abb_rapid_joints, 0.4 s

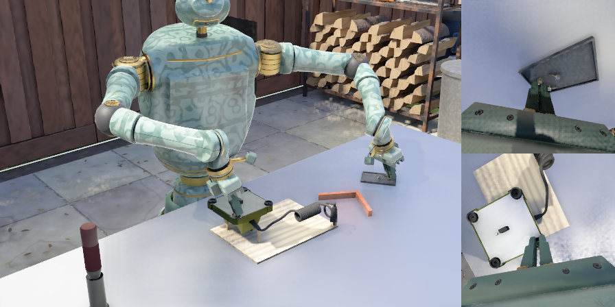R joints 96 29 -93 76 -103 83 -70, 592 -111 879, 0 33 -94, 100 -1 0, 7. L joints 86 72 -101 94 90 -93 155, 447 528 780, -4 39 -92, -99 -10 0, 4. Torso joints 258. Base. Camera 1804 -674 1623, -84 38 -40, 42 91 -2
T_ROB_R: MoveAbsJ [95.7,29.3,-92.6,75.9,-103.3,82.7,-69.6], vmax, fine, tool0;
T_ROB_R: g_MoveTo 7.0;
T_ROB_L: MoveAbsJ [85.7,71.9,-101.2,94.3,90.4,-93.0,155.0], vmax, fine, tool0;
T_ROB_L: g_MoveTo 3.6;
Set_torso [258.4];
Set_base [0.0,0.0,0.0];

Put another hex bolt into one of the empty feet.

T_ROB_R: MoveAbsJ [95.5,29.2,-92.6,75.7,-103.4,82.5,-69.6], vmax, fine, tool0;
T_ROB_R: g_MoveTo 22.0;
T_ROB_L: g_MoveTo 0.0;
Set_base [0.1,0.0,0.0];
